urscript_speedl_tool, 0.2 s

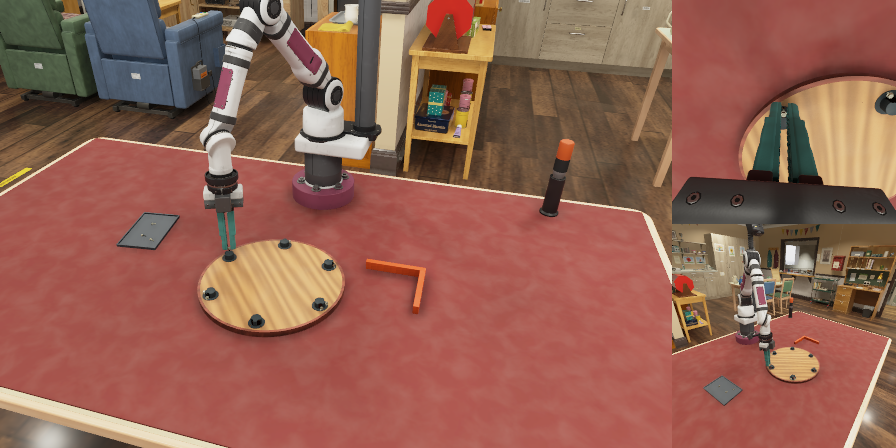R -235 686 981, 1 100 -8, 99 0 13, 6. Camera 724, 1 54 84, 100 -1 0

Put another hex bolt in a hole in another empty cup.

speedl(in_tool([0.001, 0.000, 0.014, 0.00, 0.00, 0.00]), a=5)
rq_move(255)
